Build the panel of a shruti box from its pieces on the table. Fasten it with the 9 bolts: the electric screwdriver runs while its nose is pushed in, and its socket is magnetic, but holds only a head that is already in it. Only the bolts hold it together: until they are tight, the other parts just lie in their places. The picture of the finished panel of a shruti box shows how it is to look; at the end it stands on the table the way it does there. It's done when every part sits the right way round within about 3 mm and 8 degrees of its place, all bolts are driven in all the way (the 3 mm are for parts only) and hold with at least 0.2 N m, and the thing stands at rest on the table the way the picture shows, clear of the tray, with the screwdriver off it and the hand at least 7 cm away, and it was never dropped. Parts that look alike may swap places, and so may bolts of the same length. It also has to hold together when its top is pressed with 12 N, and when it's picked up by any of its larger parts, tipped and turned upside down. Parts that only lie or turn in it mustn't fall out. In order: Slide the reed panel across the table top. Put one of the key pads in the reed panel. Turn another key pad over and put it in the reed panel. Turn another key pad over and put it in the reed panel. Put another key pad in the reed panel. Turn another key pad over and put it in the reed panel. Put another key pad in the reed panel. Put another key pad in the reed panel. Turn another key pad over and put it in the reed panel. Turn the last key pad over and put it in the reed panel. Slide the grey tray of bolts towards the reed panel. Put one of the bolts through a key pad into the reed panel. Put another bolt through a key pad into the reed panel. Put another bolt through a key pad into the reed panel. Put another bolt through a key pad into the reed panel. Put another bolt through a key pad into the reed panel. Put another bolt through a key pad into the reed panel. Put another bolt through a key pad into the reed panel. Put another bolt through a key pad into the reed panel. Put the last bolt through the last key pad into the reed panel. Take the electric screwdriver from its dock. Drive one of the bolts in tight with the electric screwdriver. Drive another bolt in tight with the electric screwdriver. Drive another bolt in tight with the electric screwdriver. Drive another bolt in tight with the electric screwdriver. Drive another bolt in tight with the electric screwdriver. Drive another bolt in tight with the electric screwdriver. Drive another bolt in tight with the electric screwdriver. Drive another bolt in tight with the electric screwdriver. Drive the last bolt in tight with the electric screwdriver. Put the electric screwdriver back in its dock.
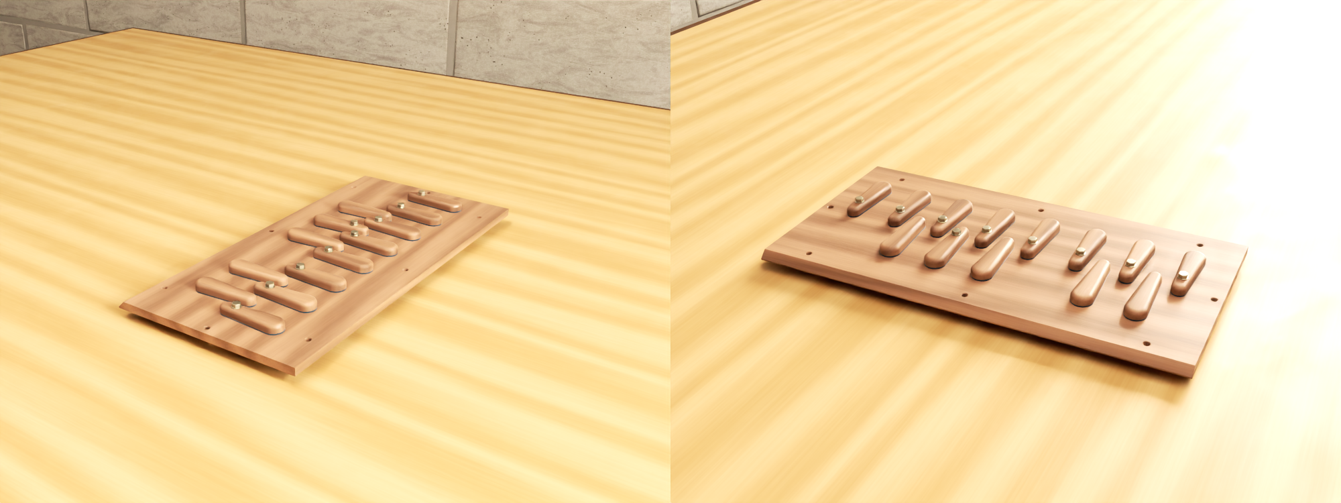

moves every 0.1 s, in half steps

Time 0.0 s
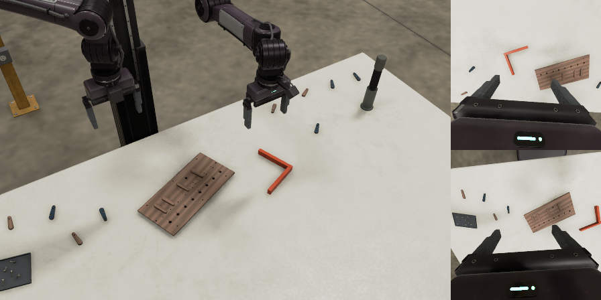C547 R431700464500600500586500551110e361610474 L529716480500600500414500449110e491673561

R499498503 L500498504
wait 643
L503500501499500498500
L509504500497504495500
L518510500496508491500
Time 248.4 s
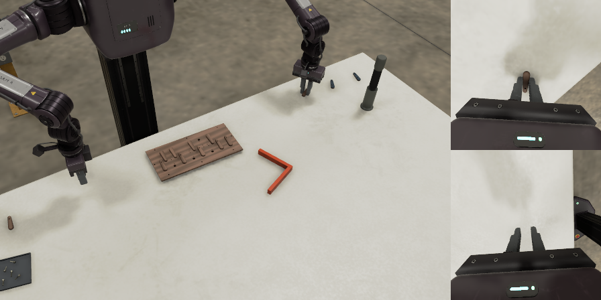C547 R393765465500600500465500594021e327673489 L579786591500600500412500547013e539675638

L498482501
L495466498500498500500
L483446493500496500500
L470436479500492500500
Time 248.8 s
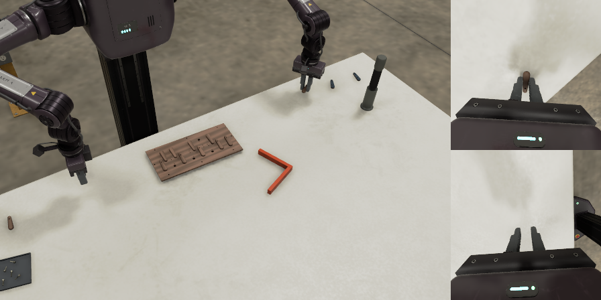C547 R393765465500600500465500594021e327673489 L578779590500600500411501546013e537674641

L447456459500484500500
L429484441500478500500
L421498434500478500500
L421498434500478500500
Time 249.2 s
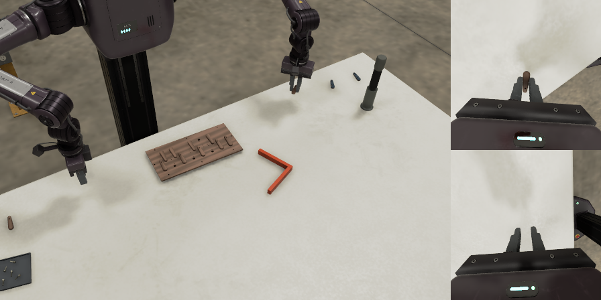C547 R393765465500600500465500594021e327673489 L564773578501600500405501532013e538674640

L422498435498476501500
L422498435499476503500
L420500434501476502500
L420500434500476500500e524500435
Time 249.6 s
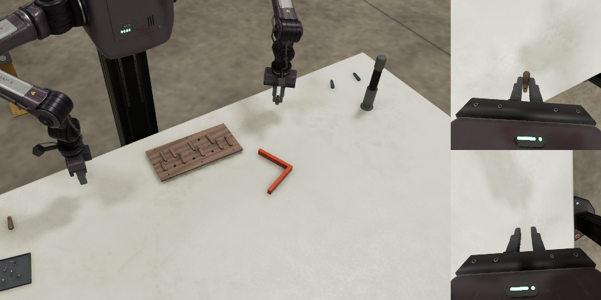C547 R393765465500600500465500594021e327673489 L547773563500600500401500514013e542675630

L420498436500476500500
L422498435498476501500
L421500438498476501500e515506417
Re502506499 L421500438500476500500
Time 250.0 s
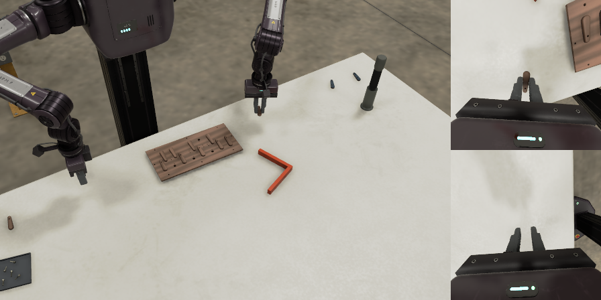C547 R393766465500600500465500594021e327673489 L529774548500600500400500496013e546676614

L425498436500476500500
L422498435498476501500
L421502438500476500500
L420500436500476500500
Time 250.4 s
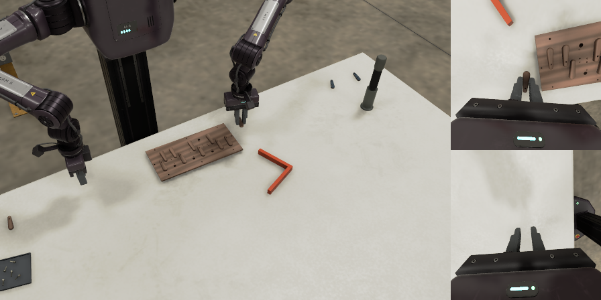C547 R392765465500600500465500594021e327673489 L512774534500600500403500478013e546677593

L421498438498476501500
L424496439498478501500
L425498441499478503500e462502407
L434504445500478500500e460494413
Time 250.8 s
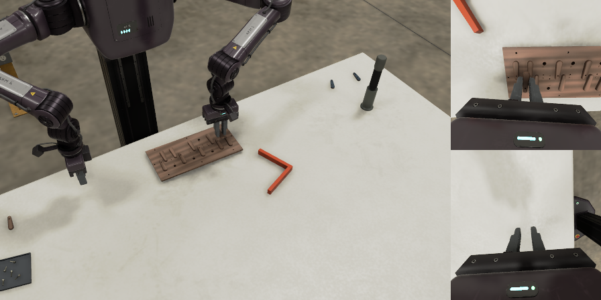C547 R392765465500600500465500594021e327673489 L494774520499600500408499461013e539680572

Re505500496 L454516460500484500500
L472528478498492501500
L490532494
L499528503
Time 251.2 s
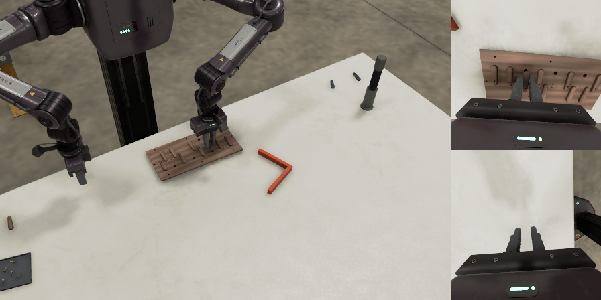C547 R392765465500600501465500594021e327673489 L487778513500600500411500454013e534682563

L501512502
hold
L501500502
hold
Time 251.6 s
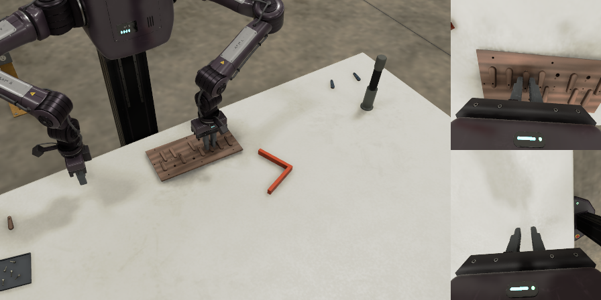C547 R392765465500600501465500594021e327673489 L487781513500600500411499454013e534683563

hold
hold
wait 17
L501500502500498500500
L503502501
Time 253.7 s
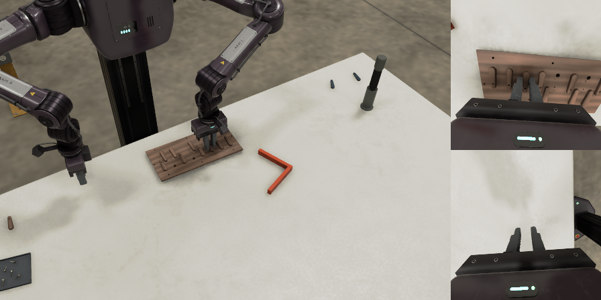C547 R392765465500600501465500594021e327673489 L488781513500600500412500453013e534683563

L503502501500498500500
L501502502
L501504502
L502504504
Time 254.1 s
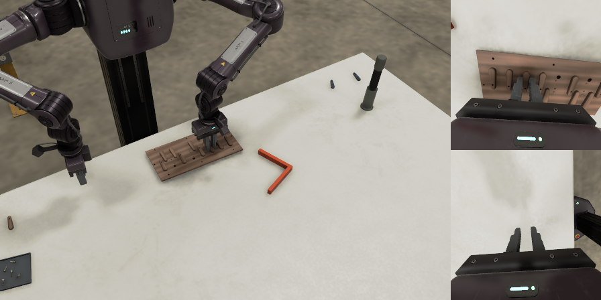C547 R392765465500600501465500594021e327673489 L488782513500600500412500452013e534683563

hold
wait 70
L499500503500500500515
L499500503500500500508
hold
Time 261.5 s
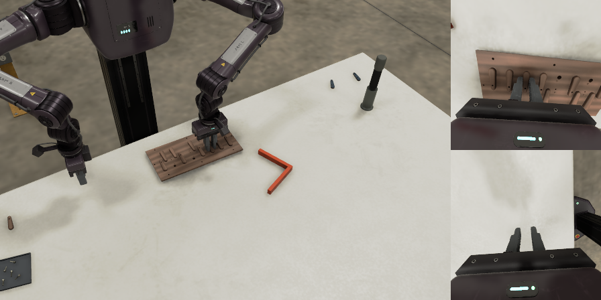C547 R392765465500600500465500594021e327673489 L488782513500600500412500452017e534684563

hold
R499498503498500501511 L501498502
R492500497498492501500 L501488502
R480502492500482500500 L501472502
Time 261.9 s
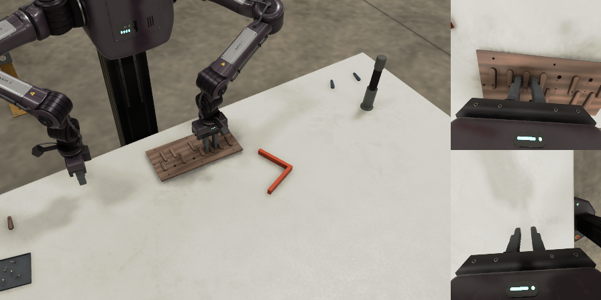C547 R392765465500600500464500593021e327673489 L488782513500600500412500452021e534683563

R460504482500464500500 L516454515
R437506470500444500500 L537444531
R423508464500430500500 L561454548
R415510461500424500500 L578474560
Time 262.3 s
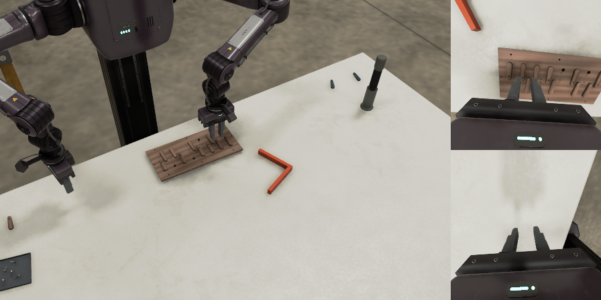C547 R379767458500600501430500571032e321674495 L496771519500600500412500452021e540678573

R414510459498422501500 L587486565e535482590
R416508459498422501500e482500522 L588490567
R415508457500422500500 L583488566
R414510455500420500500 L583488566
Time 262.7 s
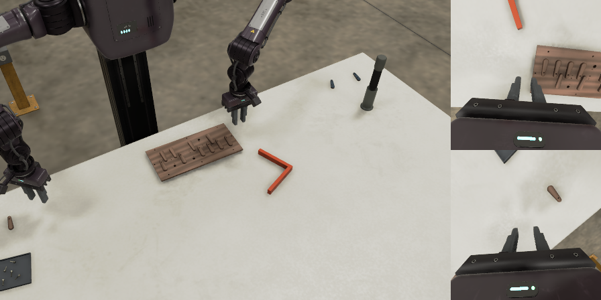C547 R360770448500600501402500520032e316674501 L515768533499600499412499452021e546673595

R412512460498420501500 L583490566
R416508459497424499500 L581488561
R433518468500440500500 L564492549
R459530480498460501500 L542494535
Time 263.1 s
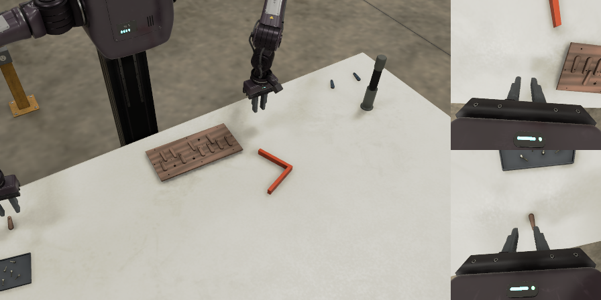C547 R342773440501600501406501466032e315674501 L531766546499600499412499452021e546673614

R480534490498478501500 L522496518
R493530499 L508498507
R499518503
R501504502
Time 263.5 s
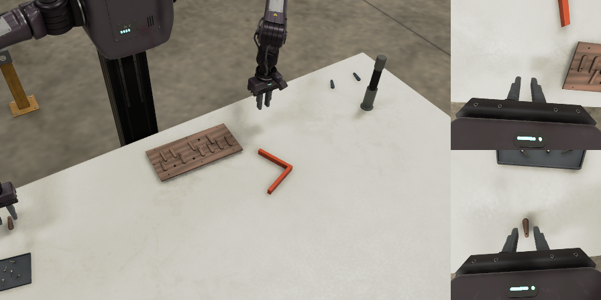C547 R339780438500600500410500457032e317675500 L534766548499600500412499452021e546673617

hold
hold
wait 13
R499504503
R498512505
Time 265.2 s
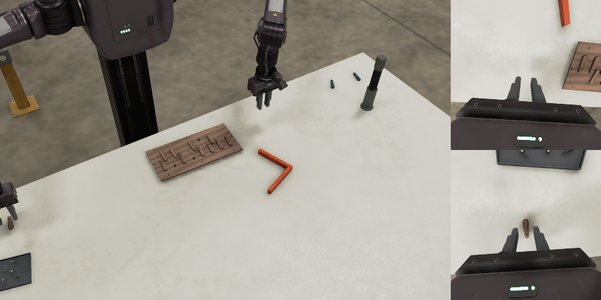C547 R339780438500600500410500457032e317675500 L534766548500600500412500452021e546673617

R498516505
R497518504
R497516504
R499512503
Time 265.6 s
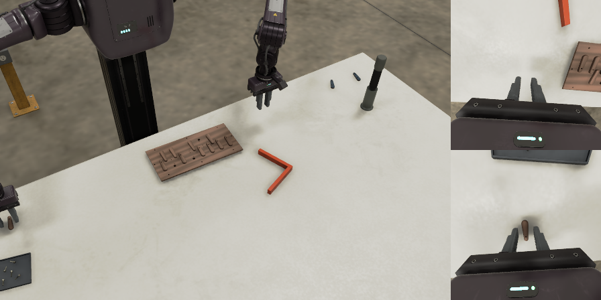C547 R338785439500600500410500457032e318676499 L534766548500600500412500452021e546673617

R501506502
hold
hold
R499498503500502500468
hold
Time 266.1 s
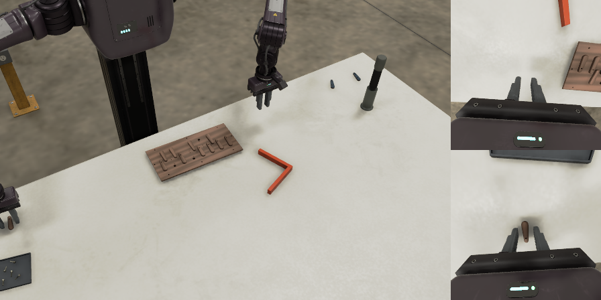C547 R338786439500600500410500457032e318676498 L534766548500600500412500452021e546673617

R501498502
hold
hold
hold
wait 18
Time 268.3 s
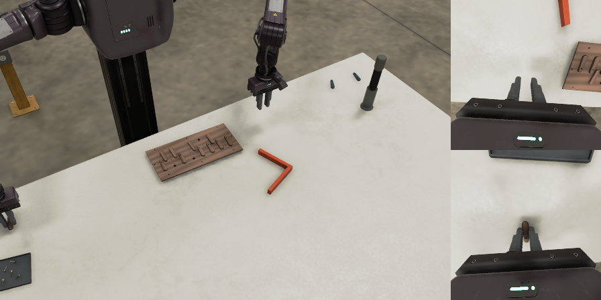C547 R338786439500600500409500458013e318676498 L534766548500600500412500452021e546673617

R501492502
R501478502
R505460506
R518438514
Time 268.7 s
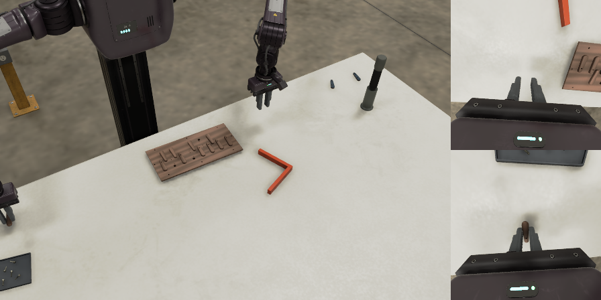C547 R339779439500600500409500458013e316675500 L534766548500600500412500452021e546673617

R540438523500498500500
R568464536
R586488545
R591498547
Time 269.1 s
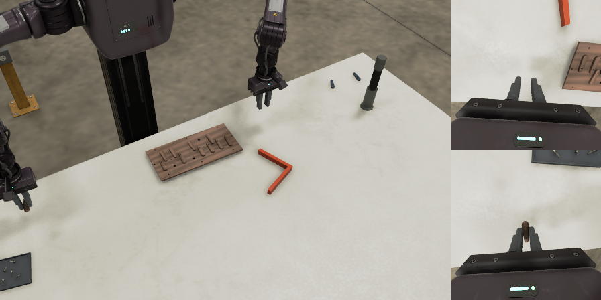C547 R352773446500600500410500457013e315674502 L534766548500600500412500452021e546673617

R592498544500498500500
R591498547e526494467
R590498548502498499500
R591498545
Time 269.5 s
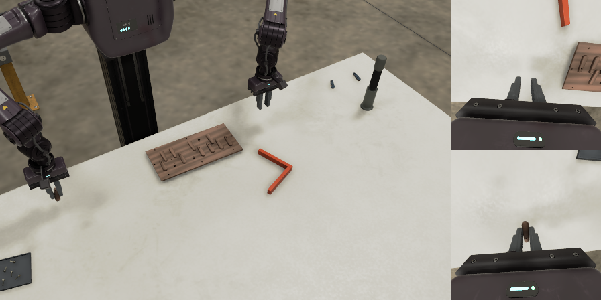C547 R375773457500600501410500456013e319674496 L534766548500600500412499452021e546672617

R591500547e542500458
R591498545500498500500 Le501508497
R588496544e555498453
R589498546
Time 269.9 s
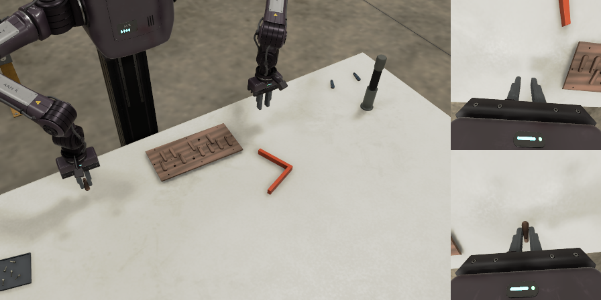C547 R396772467499600500411500455013e330674487 L534766548500600500412499452021e546673617

R591498545499498498500
R588502549
R590500548e583504460
R589500546500498500500
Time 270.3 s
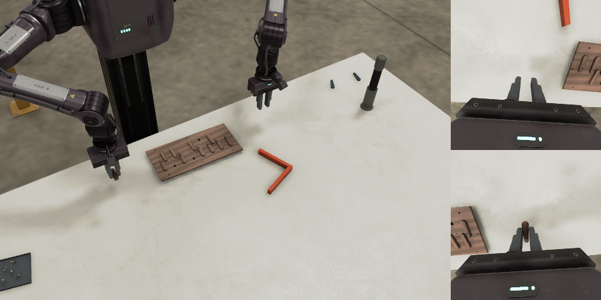C547 R416773477500600500411500454013e346675478 L534766548500600500412500452021e546673617

R588498544
R589500546502498499500
R590500548
R591498545499498498500e600506492
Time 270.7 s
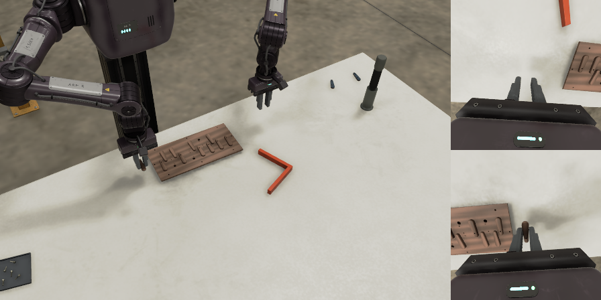C547 R436773487500600501412500453013e367677473 L534766548500600500412499452021e546673617

R590498543
R588500544e605490505
R574508538500498500500
R552518524
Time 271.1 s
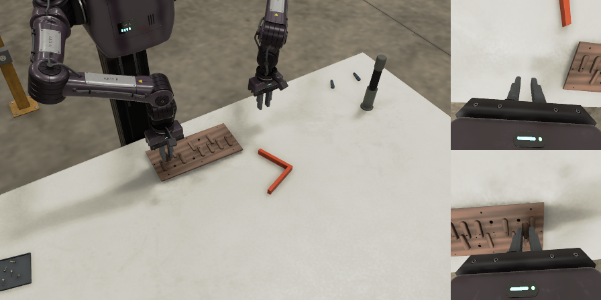C547 R455774495499600500412499452013e389677474 L535766549499600500412499452021e546672617

R526528516
R508530507e520512506
R499522503
R498510501
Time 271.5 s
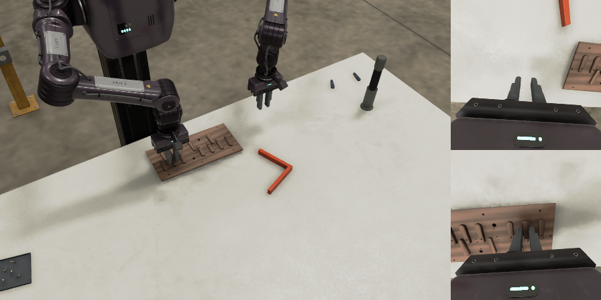C547 R457780497500600500412500452013e394680475 L534766548500600500412499452021e546673617

R498502501
hold
hold
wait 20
R496502502503500501500
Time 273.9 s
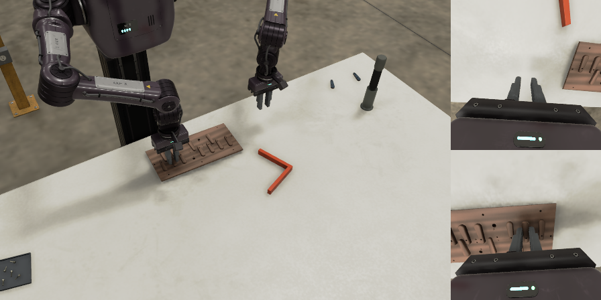C547 R457780497500600500412500452013e394680475 L534766548499600500412499452021e546673617

R496504502504500500500
R496504502
R496502502
R498502501
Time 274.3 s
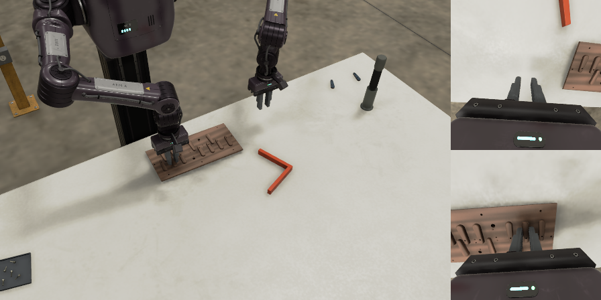C547 R457781497500600502412501452013e394681475 L534766548499600500412499452021e546673617

R498504501
hold
R498502501
hold
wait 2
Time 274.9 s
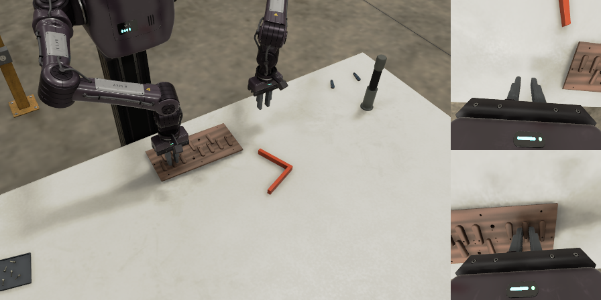C547 R457782497500600502412501452013e394681475 L534766548499600500412499452021e546673617

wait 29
R498500501500500500514
R498500501500500500508
hold
hold
hold
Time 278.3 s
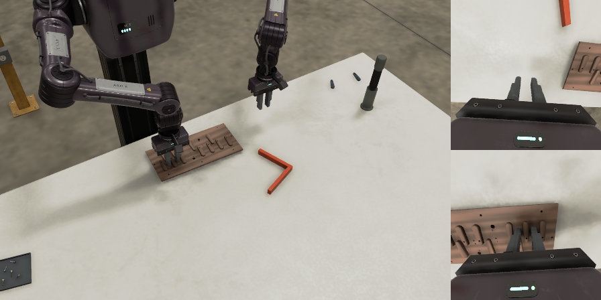C547 R457782497499600502412500452021e394681475 L534766548499600500412499452021e546673617

hold
R496498500
R496492500
R498484501
R498472501
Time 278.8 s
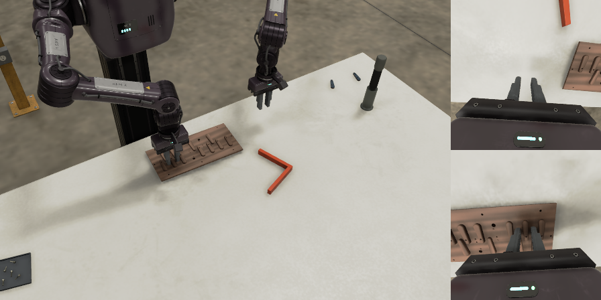C547 R457780497499600502412501452021e394680475 L534766548499600500412499452021e546673617

R496458502
R496456502
R498466501
R497482499
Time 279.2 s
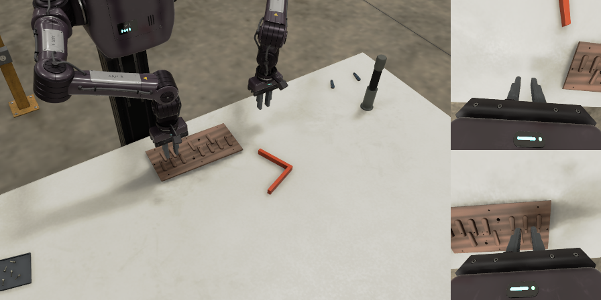C547 R457772497500600502412501452021e392676474 L534766548499600500412499452021e546673617

hold
hold
hold
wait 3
B500505500
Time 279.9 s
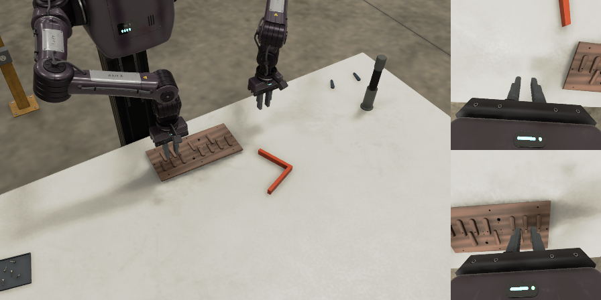C547 R457772497499600502412500452021e392676474 L534766548499600500412499452021e546673617

B500516500
B500529500
B500540500
B500546500
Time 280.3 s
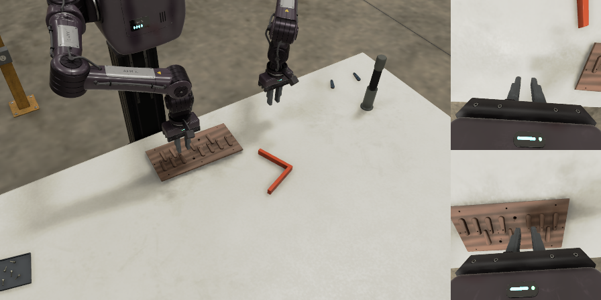C547 R469772504500600502412501452021e402676480 L546766555500600500412500452021e556673623

B500548500
B500544500
B500536499
B500525499
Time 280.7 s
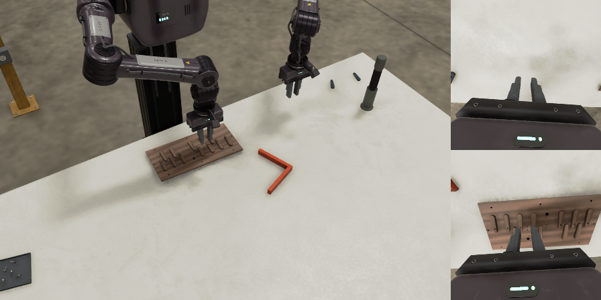C547 R485772514499600502412500452021e419676490 L563766565499600500412499453021e573673632

B500511500
hold
hold
hold
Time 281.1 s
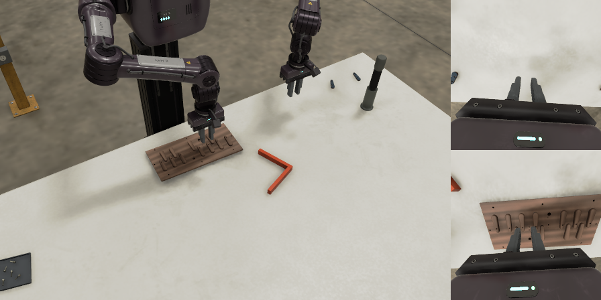C547 R485772513500600502412501452021e420676491 L563765565500600500412500453021e575673633

hold
hold
hold
hold
